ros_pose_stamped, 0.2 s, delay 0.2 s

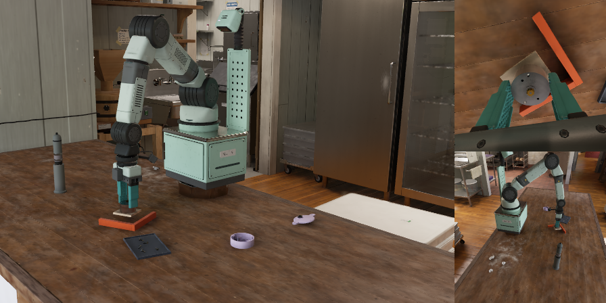R 391 91 67, 1 0 -100, 1 100 0, 50. Camera 1214 1442 597, -66 -71 -23, -74 68 1
pose: {position: {x: 0.3914, y: 0.0908, z: 0.0672}, orientation: {x: 0.003, y: 1.000, z: 0.000, w: 0.003}}
gripper: {position: 0.0504}

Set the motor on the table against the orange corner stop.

pose: {position: {x: 0.3931, y: 0.0935, z: 0.0657}, orientation: {x: 0.001, y: 1.000, z: 0.000, w: 0.003}}
gripper: {position: 0.0404}
